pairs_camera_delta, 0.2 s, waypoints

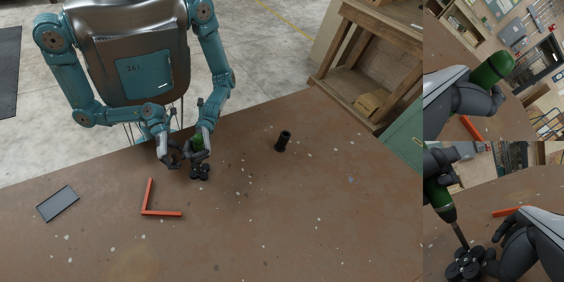R -101 81 814, 75 60 30, -35 73 -58, 5, tips 18 33 106, 18 62 108, 6 43 74. L -94 53 673, -79 46 -41, -61 -70 37, 0, tips 35 -64 102, 20 -38 67, 5 -38 66. Base. Camera 744, 3 -61 -79

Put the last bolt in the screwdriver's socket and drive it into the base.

R: position x=+0 y=+0 z=+0 grip=-1 thumb thumb_x=+0 thumb_y=+0 thumb_z=+0 index index_x=-1 index_y=-1 index_z=+0 middle middle_x=+0 middle_y=+0 middle_z=-1 | L: position x=+0 y=+4 z=+5 rotation rx=+0.2 ry=+0.3 rz=-0.2 thumb thumb_x=-1 thumb_y=-1 thumb_z=-1 index index_x=+1 index_y=-8 index_z=-9 middle middle_x=+0 middle_y=-9 middle_z=-8 | base forward=+0 left=+0 turn_left=+0.0
